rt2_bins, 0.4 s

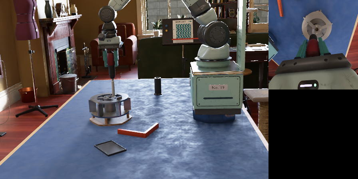R 461 23 268, 0 0 -100, 100 0 0, 37. Camera 162 1527 528, 13 -96 -25, -99 -12 -5

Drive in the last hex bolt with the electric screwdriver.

0 127 127 127 128 128 128 255
